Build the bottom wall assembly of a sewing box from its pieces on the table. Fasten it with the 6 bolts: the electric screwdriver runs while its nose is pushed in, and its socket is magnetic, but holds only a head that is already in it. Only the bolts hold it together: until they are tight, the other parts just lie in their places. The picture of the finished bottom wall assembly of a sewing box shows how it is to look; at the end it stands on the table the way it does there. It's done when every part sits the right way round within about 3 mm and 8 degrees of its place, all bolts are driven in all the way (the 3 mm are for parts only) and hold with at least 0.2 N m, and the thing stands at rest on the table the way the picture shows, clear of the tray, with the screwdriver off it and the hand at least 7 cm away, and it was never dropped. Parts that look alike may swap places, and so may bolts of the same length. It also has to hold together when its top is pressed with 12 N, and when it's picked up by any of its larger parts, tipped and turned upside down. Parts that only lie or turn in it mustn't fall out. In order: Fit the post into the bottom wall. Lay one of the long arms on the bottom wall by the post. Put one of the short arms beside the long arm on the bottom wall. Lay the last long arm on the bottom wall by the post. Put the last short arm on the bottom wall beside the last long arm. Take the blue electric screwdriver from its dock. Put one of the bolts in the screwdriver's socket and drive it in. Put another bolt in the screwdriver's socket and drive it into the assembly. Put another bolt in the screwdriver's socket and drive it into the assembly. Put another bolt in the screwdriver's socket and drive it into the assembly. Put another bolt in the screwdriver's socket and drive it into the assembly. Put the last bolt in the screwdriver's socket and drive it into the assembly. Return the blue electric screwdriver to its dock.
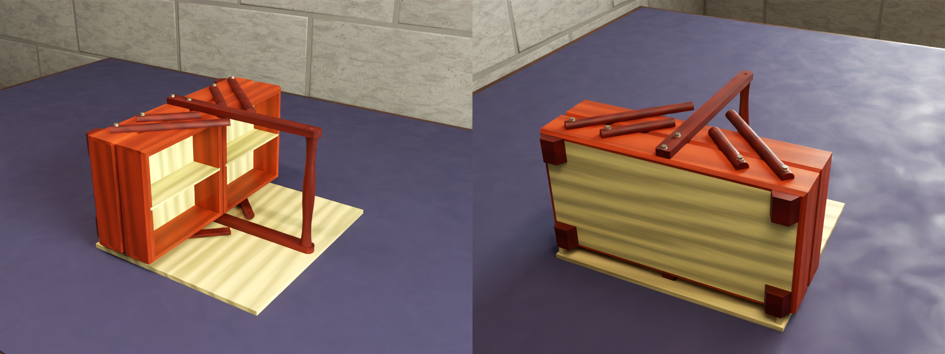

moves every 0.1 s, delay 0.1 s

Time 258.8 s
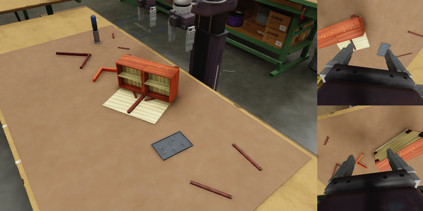C540 R484624566500600501560500420094e496509603 L522614482500600500560500420094e544510529

R500499502 L500499502
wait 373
B506501500
B519503500
B534505500
B544506500
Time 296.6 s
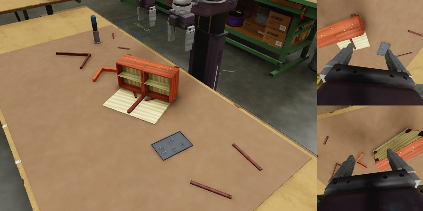C540 R482623564500600500560500420094e491509598 L519613480500600500560500420094e539510523

B547507500
B543507500
B533505500
B518502500
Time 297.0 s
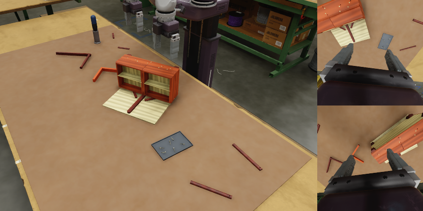C540 R467624549501600501560500420094e480509587 L505614465501600501560500420094e529510513

hold
hold
R501499502
hold
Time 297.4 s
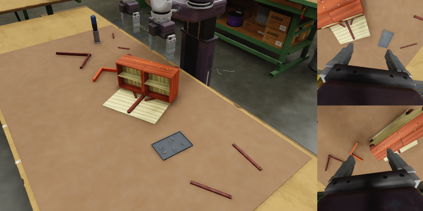C540 R466624548500600500560500420094e477508585 L503613464500600500560500420094e526509510

hold
hold
L501498502
hold
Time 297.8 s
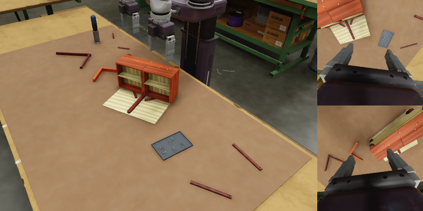C540 R465624547500600501560500420094e477509584 L502614463500600501560500420094e525510510

hold
hold
hold
R497501502500501500500
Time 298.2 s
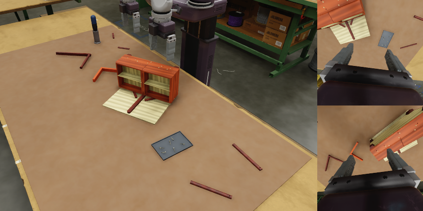C540 R465624547500600501560500420094e477509584 L503613463500600500560500420094e525510510

R494503506500502500500
R486507513500504500460
R475512521500507500460
R466516527500509500463
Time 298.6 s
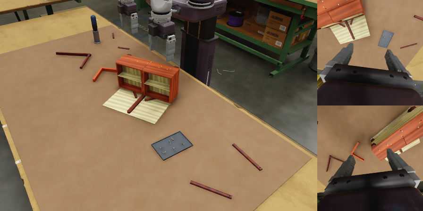C540 R461626550500600501556500417067e472510584 L503614463500600500560500420094e525510510

R461518531499511500500
R460520532500512501500
R460520532500512501500
R461520531500512501500
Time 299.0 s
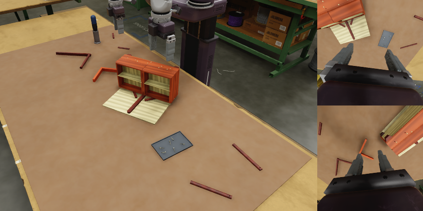C540 R444635563501600500542500409045e458515587 L502614463500600500560500420094e526510510

R460519531500512501500
R459520531500512501500
R457522531500512501500
R457522531501511501500
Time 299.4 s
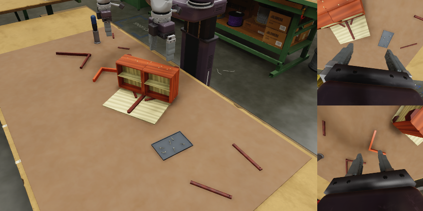C540 R429642573502600500527499404045e447520591 L503613463500600500560500420094e526510510

R458522531501511502500
R459520531500510502500
R459519532500509501500
R459519532500508501500
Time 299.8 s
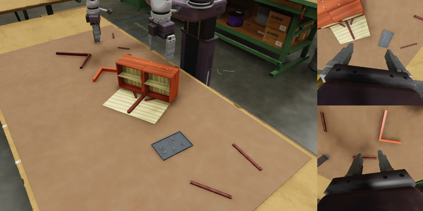C540 R409653588501600500510499400045e430532602 L502613463500600500560500420094e526510510

R459520533501508501500
R459521533501507502500
R460520532500507502500
R460520532500506501500
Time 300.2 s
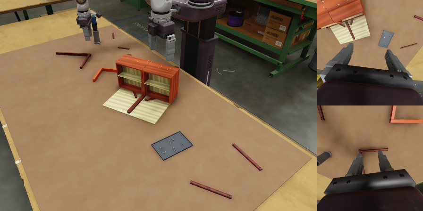C540 R394661599501600500500500400045e423541610 L502613463500600500560500420094e526510510

R459520532500505501500
R461521529501504501500
R467523525501503502500
R477524518
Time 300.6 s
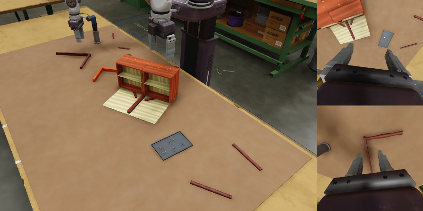C540 R375671613502600500491500400045e414560621 L502613464500600500560500420094e526510510

R489523508500501501500
R497517502
R500508500
hold
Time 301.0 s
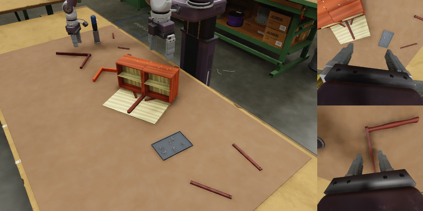C540 R370680617501600500490500401045e413569623 L502613463500600500560500420094e526510510

hold
hold
hold
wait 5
R501500500500500500483
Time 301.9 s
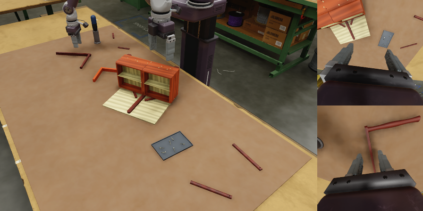C540 R370680616501600500490500401045e413569622 L502613463500600500560500420094e526510510

R501506500
R500512501
R499517500
R499520500
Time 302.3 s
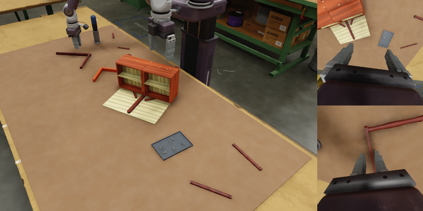C540 R370684616501600500490500401028e413572622 L502613463500600500560500420094e526510510

R500522500
R501521501
R501517501
R500512501
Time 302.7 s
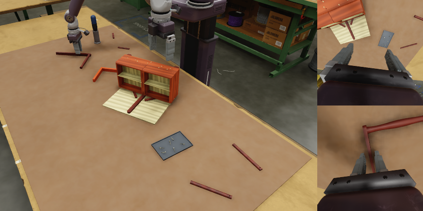C540 R370694616501600500490500401028e414582623 L502613463500600500560500420094e526510510

R500508501
R501505500
R501502500
hold
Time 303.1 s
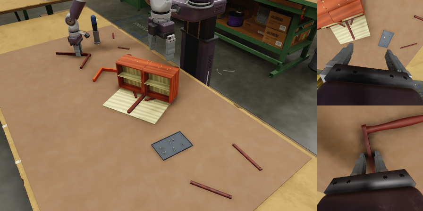C540 R370697616501600500490500401028e415587623 L502613463500600500560500420094e526510510

hold
R501499500500500501472
hold
hold
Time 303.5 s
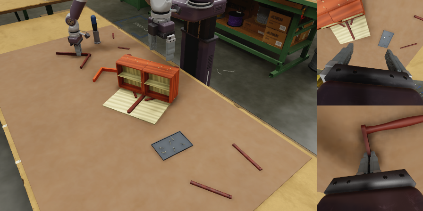C540 R370697616500600500490500400007e415587623 L502613463500600500560500420094e526510510

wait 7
R501495501
R501484501
R500471500
R501458500
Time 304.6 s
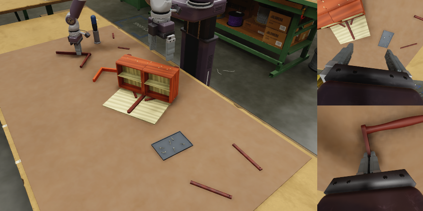C540 R370693617499600500490500400007e414580623 L502613463500600500560500420094e526510510

R503450500
R501447500
R500448500
R500447500
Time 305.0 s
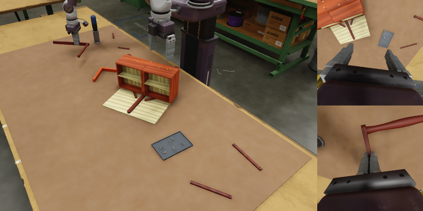C540 R370676616499600500490500401007e414564623 L502613463500600500560500420094e526510510

R500447500
R500448500
R500449501
R501450501
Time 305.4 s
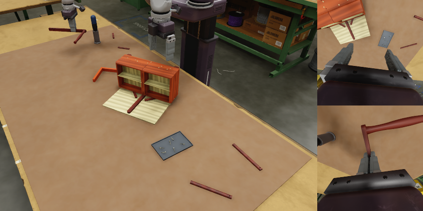C540 R369651616499600500490500400007e419541623 L502613463500600500560500420094e526510510

R501455501
R501467501
R501479501
R501490500
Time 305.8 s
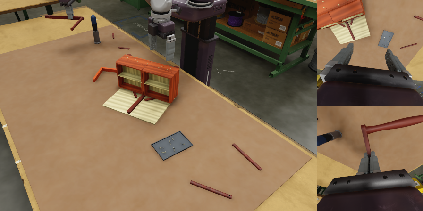C540 R370636617500600500490500400007e422533624 L503613463500600500560500420094e526510510

hold
hold
hold
R501499501
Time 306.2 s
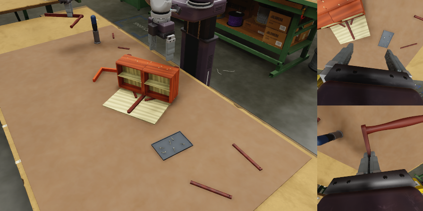C540 R369634616500600500490500400007e423532624 L502613463500600500560500420094e526510510

B501505500
B502515500
B504527500
B506538500
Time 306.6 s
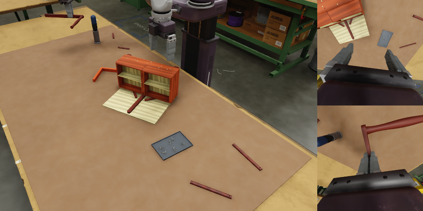C540 R371634614500600499490499401007e424532621 L504613461501600500560499420094e527510507

B507548501
B508556501
B509561501
B509564500
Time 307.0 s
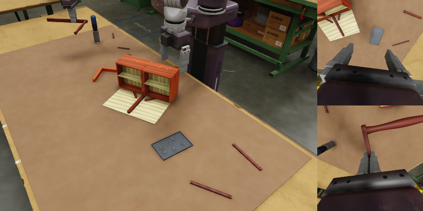C540 R382634593500600500490500400007e433532604 L515614440500600500560500420094e537510490

B509564500
B509562501
B508557501
B507550500
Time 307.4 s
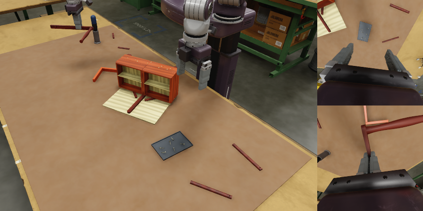C540 R395634569500600500490500400007e446532580 L528614416500600500560500420094e550510466

B506541500
B505529501
B503517500
hold
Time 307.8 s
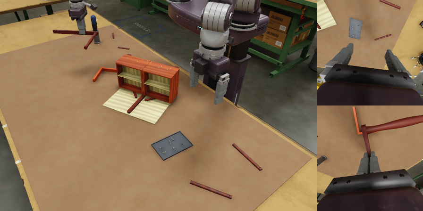C540 R403633554500600500491500400007e456532562 L537614401500600501560500420094e559509449

hold
hold
hold
hold
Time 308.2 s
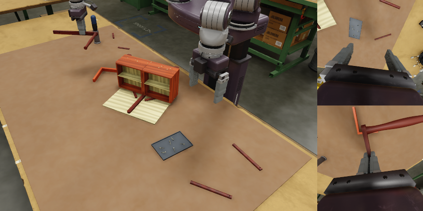C540 R402634555500600500490500400007e456532562 L536613403500600500560500420094e559510449

hold
hold
hold
hold
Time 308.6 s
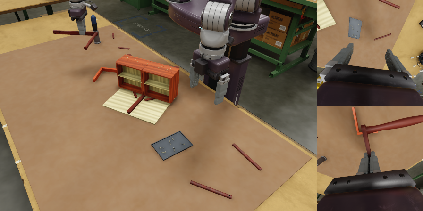C540 R403634555500600500490500400007e456532562 L536614402500600500560500420094e559510449

hold
hold
hold
hold
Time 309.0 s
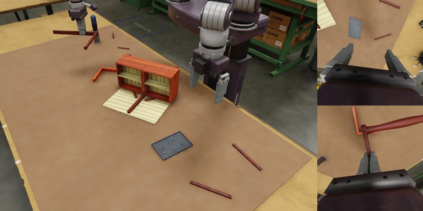C540 R403634555500600500490500400007e456532562 L536613402500600500560500420094e559510449

hold
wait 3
Re497498499
R503498499500498500500 Le499501499
R505498496500493501500e501495497
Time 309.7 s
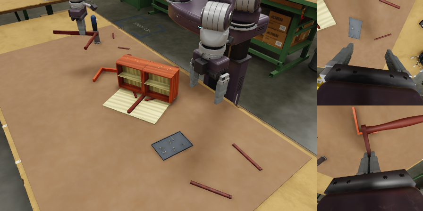C540 R403633555500600500491500400007e456531562 L536613402500600500560500420094e559509448

R511496492500486501500 Le500504501
R515491486500478502500e507485492
R520492482500472501500 Le500504501
R520490480500469502500e511483489
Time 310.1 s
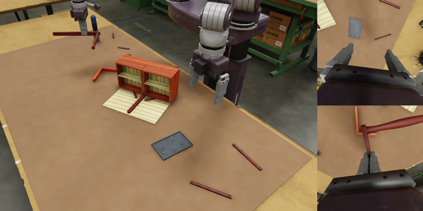C540 R407632550498600500516500401007e459526559 L536613402500600500560500420094e559509448

R522493480500467501500 Le500504501
R520491479500467502500e511484488
R521494480501467502500 Le500503501
R520491481501467502500e511485489
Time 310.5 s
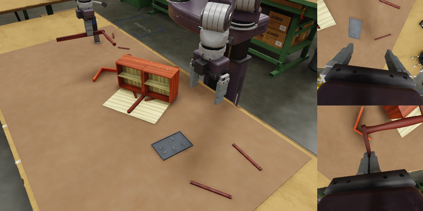C540 R416628541495600499561502420007e465519554 L536613402500600500560500420094e559509448

R522493482501467502500 Le500504501
R521491481500466502500e512486490
R523493480501466502500 Le500504501
R521489479501466502500e514487490
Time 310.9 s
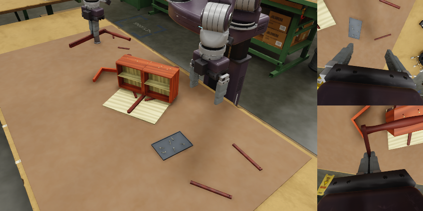C540 R424627534493600497589505454007e470516551 L536614402501600500560500420094e559509448

R523491480501466502500 Le500504501
R521490481501466503500e513487491
R523493481501466503500 Le500503501
R522491480501466503500e514489491
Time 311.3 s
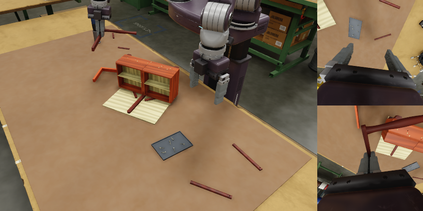C540 R434622524490599495599511510007e479509547 L536613402500600500560500420094e559509448

R523493477500468505500 Le500503501
R522493471498472508500e516490488
R523496465495476511500 Le500503501
R522494459491480513500e517493486
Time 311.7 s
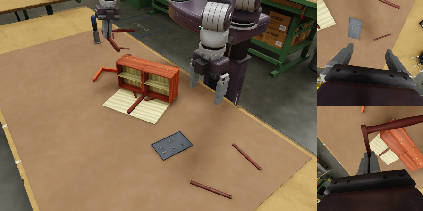C540 R443620515485598490586518549007e484507544 L536614402500600500560500420094e559509448

R520497462490484513500 Le500503501
R517496467490489511500e512498489
R516496470490491509500 Le500504501
R516494469489491509500e509500489
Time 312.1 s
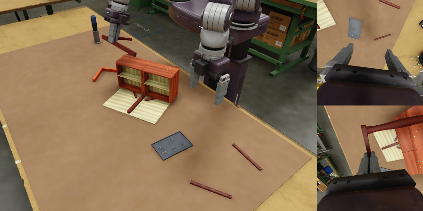C540 R451619500472592473566539564007e492506539 L536614402500600501560500420094e559509448

R521497464487490510500
R525494457484488512500
R531495455483487512500
R534495457482487511500
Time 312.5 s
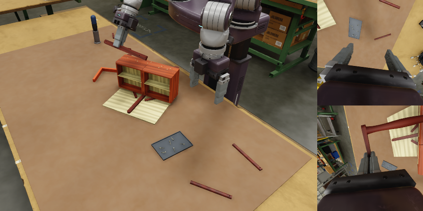C540 R459617484464580453548559564007e496507533 L536613402500600500560500420094e559509448

R537494460481487510500
R539493462481487509500e510519472
R541492465481487508500 Le501503501
R543493467481487507500e513525472 L500499502500500500460
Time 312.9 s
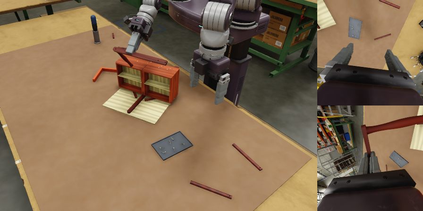C540 R474615466464559428526581553007e502514523 L536613402500600500560500420094e559509448

R545493469480487506500 L501496506500502500460e502500505
R546492471480486505500e515529472 L502490509500505500465
R546494474480487504500 L504485519500509500500
R546492474480487503500 L504476526500513500500
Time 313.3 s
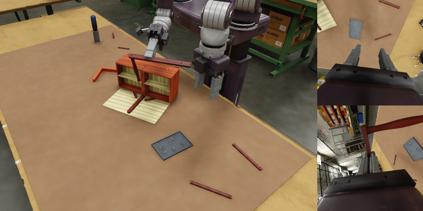C540 R493613452475534409508594533007e509525512 L537612404500600501557500418050e559508450

R545494476481488502500 L505474534500516500500e512482532
R540494479483490502500e518530482 L505472537500519500500
R531496485487493501500 L506477541500522500500e513483535
R520496491492495500500 L505484542501523500500
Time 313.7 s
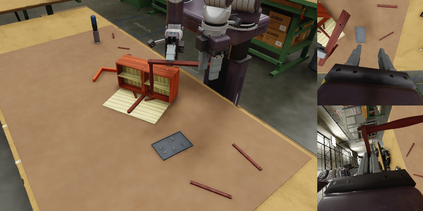C540 R513610440491506401500600506007e520539502 L539600418500600499533499406050e565497467

R510498497 L505494542501523499500
R503498500498499500500 L504498538501522499500
L505501529501517500500
L505501518501511500500
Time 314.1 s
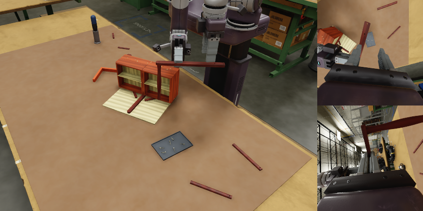C540 R517609439495501400500600501007e521541502 L541598433500600499504499400050e569494476

L503500509501506500500
hold
hold
hold
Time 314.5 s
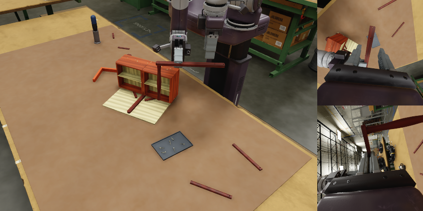C540 R517609438495500400500600500007e521541502 L542599437500600500494500400050e570493479

hold
hold
hold
hold
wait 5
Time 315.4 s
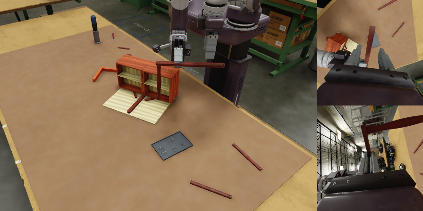C540 R517609438495500400500600500007e521541502 L542599437500600500494500400050e570493479

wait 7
L500502502500500500482
L500507502
L500512503500499500500
L500517504
L500517504
